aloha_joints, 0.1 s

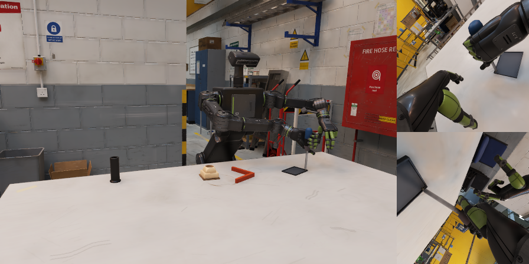R joints 76 10 -92 92 4 -48 -5, 590 125 133, 96 -6 -27, 3 99 -13, 0, tips 64 96 79, 21 45 87, 5 39 82, -11 37 77, -29 44 74. L joints 72 66 -69 113 66 -66 33, 500 268 122, -1 0 -100, -97 26 1, 96, tips 15 11 123, 23 -104 125, 6 -104 125, -10 -40 66, -21 -40 60. Torso joints 323. Base. Camera 1670 -855 468, -92 33 -19, 34 94 1
[1.264, 1.145, -1.201, 1.964, 1.151, -1.147, 0.579, 1.00, 0.015, 0.011, 0.123, 0.023, -0.104, 0.125, 0.006, -0.104, 0.125, -0.010, -0.040, 0.066, -0.021, -0.040, 0.060, 1.322, 0.172, -1.614, 1.602, 0.069, -0.845, -0.092, 0.00, 0.064, 0.096, 0.079, 0.021, 0.045, 0.087, 0.005, 0.039, 0.082, -0.011, 0.037, 0.077, -0.029, 0.044, 0.074, 0.323, 0.000, 0.000, 0.000]

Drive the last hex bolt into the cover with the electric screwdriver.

[1.265, 1.145, -1.201, 1.964, 1.152, -1.149, 0.579, 1.00, 0.015, 0.011, 0.123, 0.024, -0.104, 0.125, 0.006, -0.105, 0.125, -0.010, -0.040, 0.066, -0.021, -0.040, 0.060, 1.317, 0.177, -1.594, 1.602, 0.082, -0.872, -0.063, 0.00, 0.063, 0.096, 0.080, 0.021, 0.043, 0.082, 0.005, 0.040, 0.076, -0.012, 0.037, 0.071, -0.029, 0.044, 0.072, 0.323, 0.000, 0.000, 0.000]
